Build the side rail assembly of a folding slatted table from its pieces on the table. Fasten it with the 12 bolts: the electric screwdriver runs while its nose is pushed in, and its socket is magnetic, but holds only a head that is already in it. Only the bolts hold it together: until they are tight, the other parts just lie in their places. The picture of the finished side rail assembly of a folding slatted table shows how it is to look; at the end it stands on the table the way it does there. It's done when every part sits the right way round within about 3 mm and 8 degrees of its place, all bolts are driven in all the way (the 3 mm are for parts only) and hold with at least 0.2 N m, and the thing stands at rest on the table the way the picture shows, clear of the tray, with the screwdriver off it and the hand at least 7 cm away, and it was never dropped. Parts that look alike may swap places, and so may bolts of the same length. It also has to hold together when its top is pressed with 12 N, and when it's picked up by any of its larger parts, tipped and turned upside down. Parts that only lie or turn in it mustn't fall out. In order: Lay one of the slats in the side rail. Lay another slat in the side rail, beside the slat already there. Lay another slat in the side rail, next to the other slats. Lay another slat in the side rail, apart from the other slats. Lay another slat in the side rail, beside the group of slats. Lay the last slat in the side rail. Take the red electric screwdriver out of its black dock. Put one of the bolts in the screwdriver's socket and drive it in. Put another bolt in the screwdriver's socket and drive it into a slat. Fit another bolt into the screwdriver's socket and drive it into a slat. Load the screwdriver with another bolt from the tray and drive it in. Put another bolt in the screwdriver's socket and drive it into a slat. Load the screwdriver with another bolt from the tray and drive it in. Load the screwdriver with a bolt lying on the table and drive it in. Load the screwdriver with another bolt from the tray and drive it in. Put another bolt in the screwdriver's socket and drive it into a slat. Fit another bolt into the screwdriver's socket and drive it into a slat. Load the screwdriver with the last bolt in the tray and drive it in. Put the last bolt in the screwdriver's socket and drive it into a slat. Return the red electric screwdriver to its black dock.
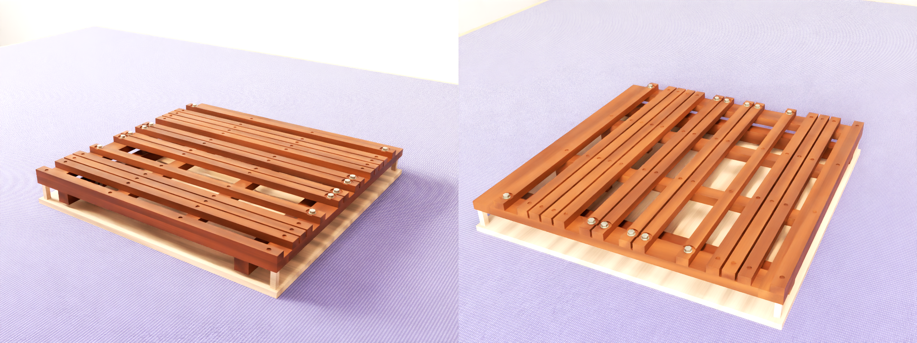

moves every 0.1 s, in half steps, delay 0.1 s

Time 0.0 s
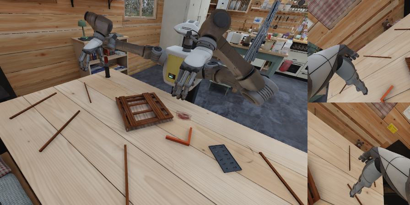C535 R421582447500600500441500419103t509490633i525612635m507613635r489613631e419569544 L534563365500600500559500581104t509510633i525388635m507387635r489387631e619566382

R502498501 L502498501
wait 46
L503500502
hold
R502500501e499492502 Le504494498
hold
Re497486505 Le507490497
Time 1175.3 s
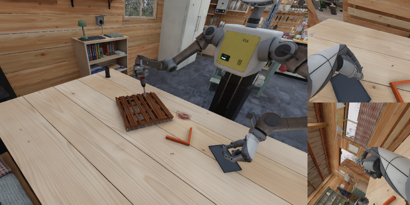C535 R504574432575464444437489423000t525584619i525583597m506539569r488534564e544605540 L592634348437573526519483597000t519456622i520444623m507452569r489454562e713566357

R540492403505498475500 L494486506506500510500t498494497
R540490403504498477500m500502496 L492488505506500510500t498494497
R540488403504498477500e501492440 L492486505504500512500t498494497
R539488404505498475500 L494488506504500512500t498494497
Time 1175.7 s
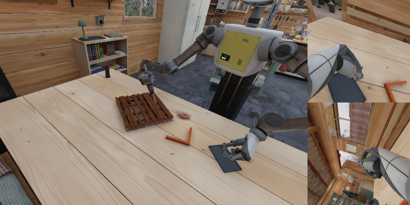C535 R512572411569453446439502421000t525584619i525583597m506539568r488534564e546604527 L590631349431567528521481596000t519456622i520444623m507452569r489454562e715568358

R540488405505498475500 L494486506504500512500t498494497
R540488405505496475500 L492488505504500512500t498494497
R540488405507496476500 L492488505504500512500t498494497
R539490404507498476500e508478428 L492488505503500511500t498494497e503528514
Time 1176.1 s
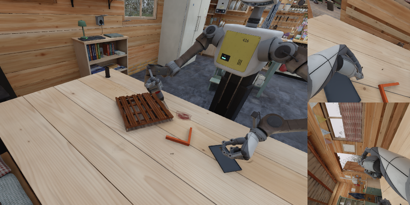C535 R520570391562442446443515419000t525584619i525583597m506539568r488534564e548602513 L588628350426560530523480595000t519456622i520444623m507452569r489454562e717571360

R540490403505498475500 L492486505503500511500t498494497e504532516
R543490405505498475500 L492488505504500509500t498494497e504532516
R548492405505498475500r500502496 L494490506504500509500t498494497
R551500411506498478500 L494490506504500509500t498494497e502528513
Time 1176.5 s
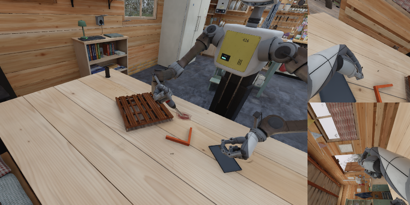C535 R527568373553435446449526418000t525584619i525583597m506539568r488534564e551599501 L586626350422554532524479595000t519456622i520444623m507452569r489454562e718576363

R557508420505498480500 L494490506504500509500t498494497
R560518447504498486500 L494488506502500508500t498494497e498522511
R558524477 L494488506501500505500t498494497
R541522497504500498500 L494490506t498494497
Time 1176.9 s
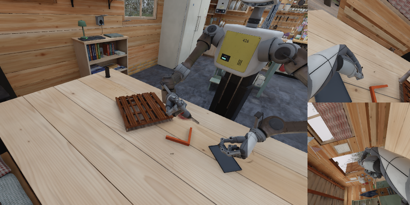C535 R538570356545429446454534418000t525584619i525583597m506539568r488534564e559597487 L585624350419549533525478594000t519456622i520444623m507452569r489454562e719581365

R525514505 L494490506501500503500t498494497
R515508506e503502502 L497492505t498494497
R510506506 L498494503t498494497
R509502505 Lt498494497
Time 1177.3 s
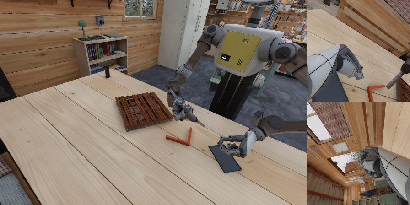C535 R544574356545430445455536418000t525584619i525583597m506539568r488534564e562600488 L584623351418547534526478594000t519456622i520444623m507452569r489454562e718581365

R507500504 L500496504t498494497
Lt498494497
R502496504 Lt498494497
R502496504 Lt498494497
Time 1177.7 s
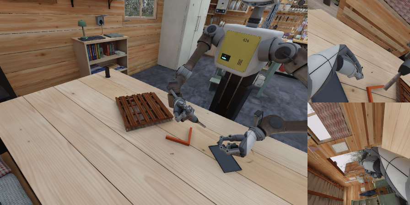C535 R545575356545430445455536418000t525584619i525583597m506539568r488534564e563601489 L583622351418547534526478594000t519456622i520444623m507452569r489454562e718581365

Lt498494497
Lt498494497
Lt498494497
Lt498494497
Lt498494497
Lt498494497
Lt498494497
Lt498494497
Lt498494497
Lt498494497
Lt498494497
Lt498494497
Lt498494497
Lt498494497
Lt498494497
Lt498494497
Lt498494497
Lt498494497
Lt498494497
L499496506t498494497
L498496515t498494497
L497498524t498494498
L494498534t498494498
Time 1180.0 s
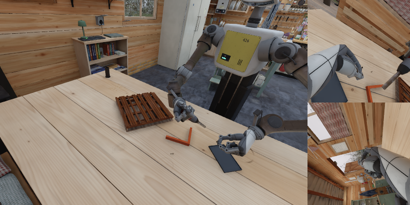C535 R545575356545430445455536418000t525584619i525583597m506539568r488534564e563601489 L583622353418547534526478594000t519456622i520444623m507452569r489454562e718582365

L493498540499500502500t498494497
L489496545t498495497i501504498
L488496547t498495497
L487494548t498495497
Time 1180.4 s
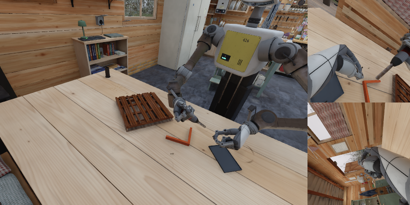C535 R545575356545430445455536418000t525584619i525583597m506539568r488534564e563601489 L581622362418547533526478594000t519455622i520444623m507452569r489454562e716588368

L487494548t498494497
L488494544499502502500t498494497
L491496539t498494497
L493494531t498494497e486512503
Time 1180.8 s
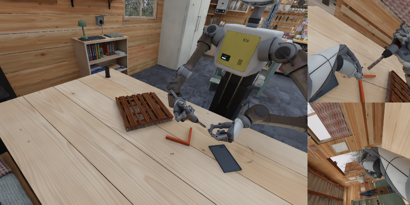C535 R545575356545430445455536418000t525584619i525583597m506539568r488534564e563601489 L578622371418546534527479594000t519456622i520444623m507452569r489454562e713593371

L493494524t498494497
L497496512t498494497
Lt498494497
Lt498494497
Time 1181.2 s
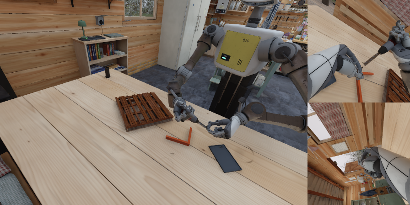C535 R545575356545430445455536418000t525584619i525583597m506539568r488534564e563601489 L577621374418546534527479594000t519456622i520444623m507452569r489454562e712594371

L501498503t498494497
Lt498494497
Lt498494497
Lt498494497
Lt498494497
Lt498494497
Lt498494497
Lt498494497
Lt498494497
Lt498494497
Lt498494497
Lt498494497
Lt498494497
Lt498494497
Lt498494497
Lt498493497
L497496501t498491496i501506496m500500499r500500499
L496492500t498491496
L496492500t498490496i501507496
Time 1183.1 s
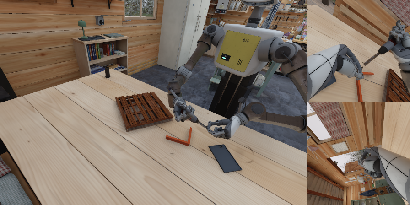C535 R545575356545430445455536418000t525584619i525583597m506539568r488534564e563601489 L577621373418546534527479594000t519455622i520444623m507452568r489454561e712594371

L496492502t498491496
L496494502t498491496
L496494502t498491496
L497496501t498491496
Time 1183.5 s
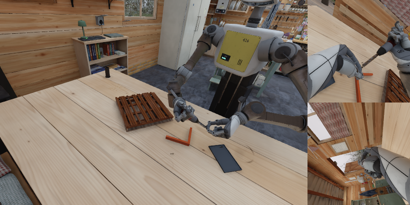C535 R545575356545430445455536418000t525584619i525583597m506539568r488534564e563601489 L576620373418546534527479594000t519455622i520444623m507452568r489454561e711594370

L499496502t498491496
L499496502t498491496
L500496500t498491496
L498496499t498491496
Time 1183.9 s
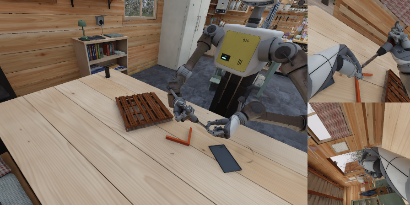C535 R545575356545430445455536418000t525584619i525583597m506539568r488534564e563601489 L575620373418546534527479594000t519455622i520444623m507452568r489454561e711593370

L498498499500498500500t498491496
L499498502503496499500t498491496e492496493
L501496503507494497500t498491496
L501496503509492496500t498491496
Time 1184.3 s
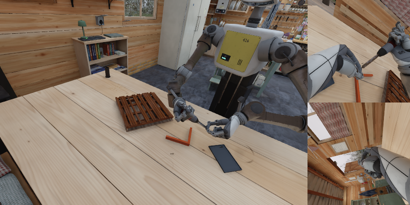C535 R545575356545430445455536418000t525584619i525583597m506539568r488534564e563601489 L575620372418546533525478594000t519455622i520444623m507452568r489454561e710593370

L500496504511488493500t498491496
L500496507512486491500t498491496
L500494507514486492500t498491496
L499494506513486494500t498491496e481520508
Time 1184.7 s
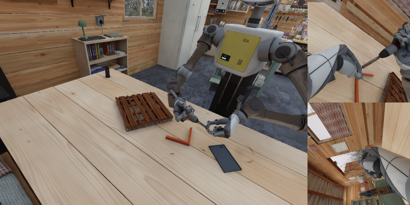C535 R545575356545430445455536418000t525584619i525583597m506539568r488534564e563601489 L575620373417547530515468593000t519455622i520444623m507452568r489454561e707593368

L500494504513488494500t498491496e483530518
L500496504515494495500t498491496
L499498502517502499500t498491496
L500498500518508501500t498491496
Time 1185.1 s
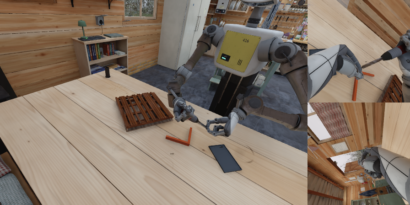C535 R545575356545430445455536418000t525584619i525583597m506539568r488534564e563601489 L575619373417547529508459591000t519455622i520444623m507452568r489454561e705597370

L500498500515510502500t498491496
L500498500514512504500t498491496
L500498500514512504500t498491496
L500498500514512504500t498491496
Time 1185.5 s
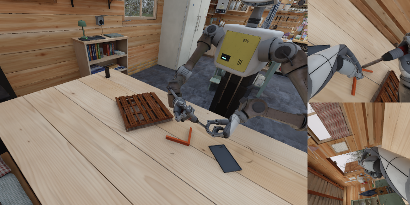C535 R545575356545430445455536418000t525584619i525583597m506539568r488534564e563601489 L575619373419541542516447583000t519455622i520444623m507452568r489454561e708591367

L500498500512512503500t498491496
L500498500512512503500t498491496
L500498500514512504500t498491496
L500498500514512504500t498491496
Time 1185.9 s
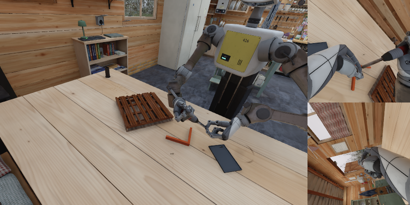C535 R545575356545430445455536418000t525584619i525583597m506539568r488534564e563601489 L575619373421535551523441577000t519455622i520444623m507452568r489454561e709587365

L500498500514512504500t498491496
L500500500514512504500t498491496
L500500500514512504500t497491496
L501498503512512503500t497491496e485448470
